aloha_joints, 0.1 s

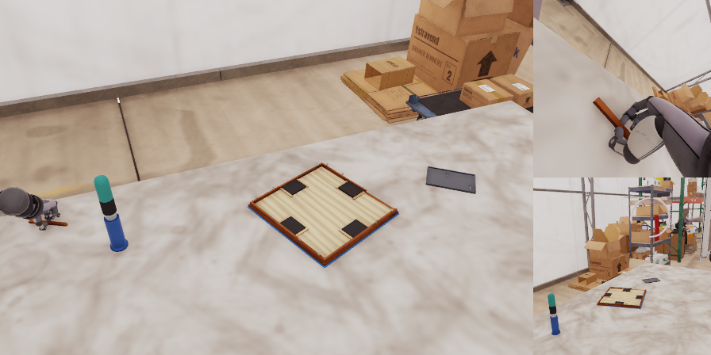R joints 122 128 55 115 -76 -78 -73, 270 -364 -4, 1 1 -100, 47 88 1, 1, tips 15 30 89, 16 50 90, 5 38 53, -9 36 47. Torso joints 661. Base. Camera 521 -1491 914, 27 74 -61, 94 -35 0
[2.121, 2.236, 0.962, 2.008, -1.320, -1.353, -1.276, 0.01, 0.015, 0.030, 0.089, 0.016, 0.050, 0.090, 0.005, 0.038, 0.053, -0.009, 0.036, 0.047, 0.661, 0.000, 0.000, 0.000]

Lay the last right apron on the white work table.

[2.121, 2.235, 0.961, 2.009, -1.321, -1.354, -1.275, 0.00, 0.015, 0.034, 0.087, 0.016, 0.046, 0.089, 0.005, 0.038, 0.053, -0.009, 0.036, 0.047, 0.660, 0.000, 0.000, 0.000]
